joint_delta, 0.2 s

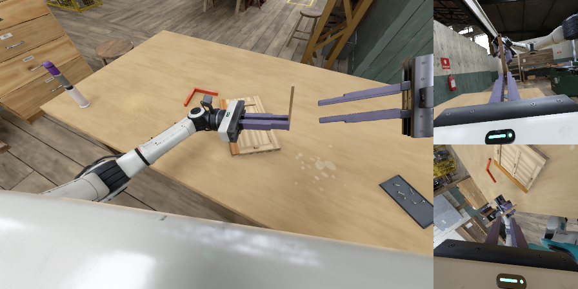R joints 85 82 -82 113 -38 58 68, 416 -189 290, 15 85 -50, -72 -25 -65, 25. L joints 36 14 -48 75 142 -61 83, 432 -128 225, -17 -95 28, -98 17 0, 9. Torso joints 337. Base. Camera 139 10 533, 54 8 -84, 14 -99 0

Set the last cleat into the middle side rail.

R491498489494555475616500 L499499500496500498497491 T502 B500500500
